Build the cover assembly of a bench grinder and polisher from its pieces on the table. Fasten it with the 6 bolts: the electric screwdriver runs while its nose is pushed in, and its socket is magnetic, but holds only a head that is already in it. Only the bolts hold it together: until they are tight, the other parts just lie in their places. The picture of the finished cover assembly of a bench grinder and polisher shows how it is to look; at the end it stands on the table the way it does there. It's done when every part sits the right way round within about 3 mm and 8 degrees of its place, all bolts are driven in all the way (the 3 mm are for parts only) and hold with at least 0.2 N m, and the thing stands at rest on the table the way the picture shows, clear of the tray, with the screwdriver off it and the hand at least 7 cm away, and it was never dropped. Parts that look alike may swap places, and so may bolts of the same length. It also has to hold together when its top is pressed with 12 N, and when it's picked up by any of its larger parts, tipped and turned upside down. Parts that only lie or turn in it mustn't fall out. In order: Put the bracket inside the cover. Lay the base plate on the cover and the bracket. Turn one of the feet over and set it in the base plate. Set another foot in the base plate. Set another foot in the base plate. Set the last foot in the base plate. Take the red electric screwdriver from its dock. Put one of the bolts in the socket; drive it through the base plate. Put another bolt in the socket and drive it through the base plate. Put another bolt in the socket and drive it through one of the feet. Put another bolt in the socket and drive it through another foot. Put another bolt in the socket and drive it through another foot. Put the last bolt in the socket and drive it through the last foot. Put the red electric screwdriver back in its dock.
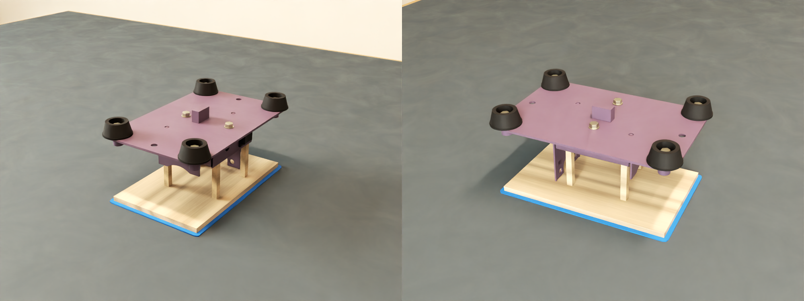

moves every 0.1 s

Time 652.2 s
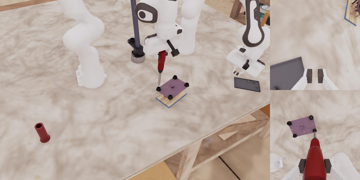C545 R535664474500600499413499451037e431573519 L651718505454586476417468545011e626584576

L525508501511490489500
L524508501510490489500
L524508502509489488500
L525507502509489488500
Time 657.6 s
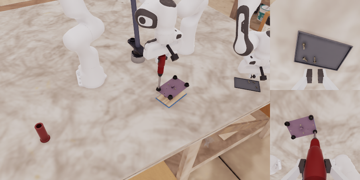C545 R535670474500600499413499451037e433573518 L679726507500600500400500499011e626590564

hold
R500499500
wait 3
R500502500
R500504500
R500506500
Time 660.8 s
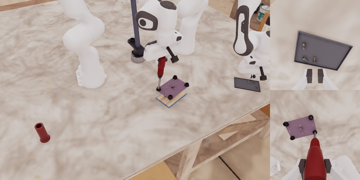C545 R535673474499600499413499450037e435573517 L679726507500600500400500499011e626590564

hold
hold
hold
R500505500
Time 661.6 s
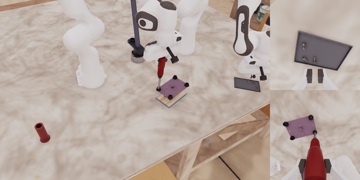C545 R535673474499600500413499450037e435573517 L679726507500600500400500499011e626590564

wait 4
R499503501
R499502501
R499500500
R500499500
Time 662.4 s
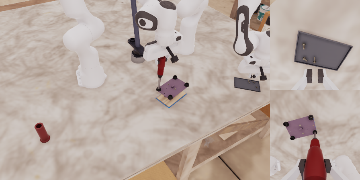C545 R535672474500600499413499450037e435573517 L679726507500600500400500499011e626590564

R500496500
R500493501
R500486500
R500481500
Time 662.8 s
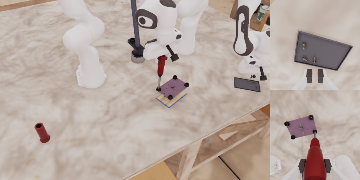C545 R535670474500600499413499451037e433573518 L679726507500600500400500499011e626590564

R500484500
R500490500
R500495500
hold
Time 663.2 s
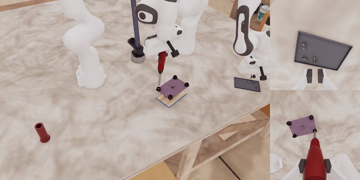C545 R535665474500600499413499451037e431573519 L679726507500600500400500499011e626590564

hold
hold
Re504501510
hold
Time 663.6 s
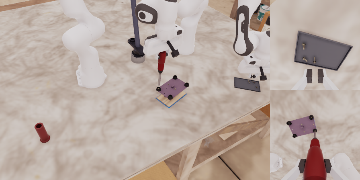C545 R535665474500600500413499450037e432573521 L679726507500600500400500499011e626590564

hold
hold
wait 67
L500502500
L500505500
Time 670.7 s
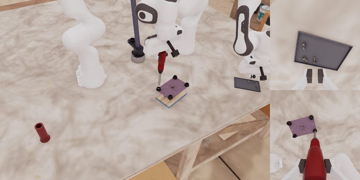C545 R535665474500600499413499451037e432574522 L679726507500600500400500499011e626590563

L500511500500499500500
L501514500
L500516500500499499500
L500515500
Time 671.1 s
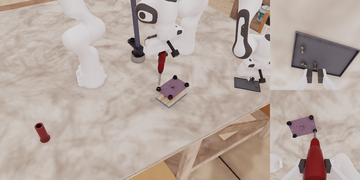C545 R535665474500600499413499451037e432574522 L679732507500600500400500498011e628593561

L499514500
L501511500
L500507500
L500504500
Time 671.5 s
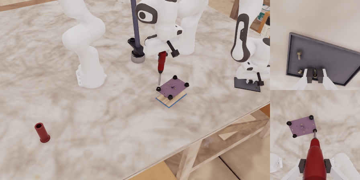C545 R535665474500600499413499451037e432574522 L679736507500600500400500498011e630596558

hold
L500502500
hold
L500500500500500500489
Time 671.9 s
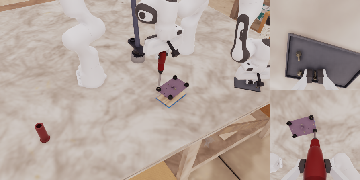C545 R535665474500600499413499451037e432574522 L679737507500600500400500498011e631596558

hold
L500500500
hold
hold
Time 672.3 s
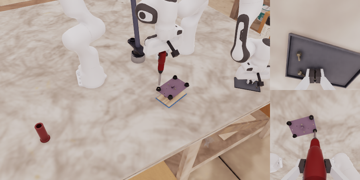C545 R535665474500600499413499451037e432574522 L679737507501600500400501498003e631596558

hold
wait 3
Le505500505
hold
hold
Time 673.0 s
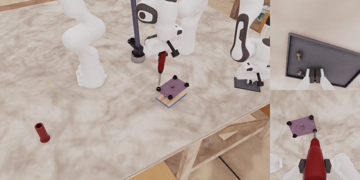C545 R535665474500600499413500451037e432574522 L679737507501600500400501498003e632596559

hold
hold
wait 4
L500498500
L500495500
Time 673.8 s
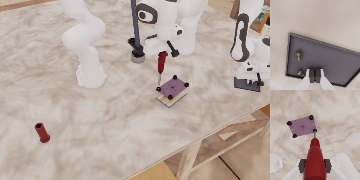C545 R535665474500600499413499451037e432574522 L679737507501600500400501498003e632596559

L500490499
L500485499
L497483499500498501500
L492485500500495504500
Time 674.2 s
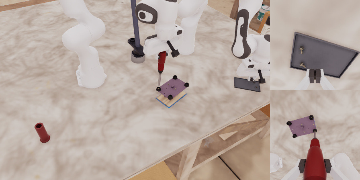C545 R535665474500600499413499451037e432574522 L678730507499600499400499496003e629593562

L486488500500492507500
L481490499501488510500
L477493499501486512500
L477495499501486512500
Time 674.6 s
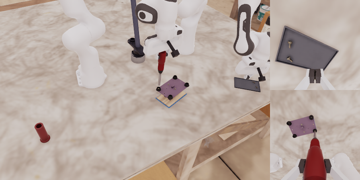C545 R535665474500600499413499451037e432574522 L669727507485599498404485477003e627589565

L476496498501486513500
L476495497502486513500
L477494497502486512500
L477495498503487512500
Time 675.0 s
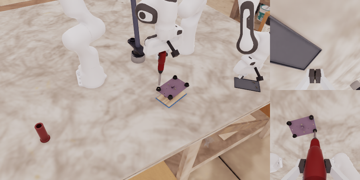C545 R535665474500600499413499451037e432574522 L659724505468595496415469457003e626588567

L477495499503487513500
L476495498504487513500
L476495497505487513500
L477496497505488513500
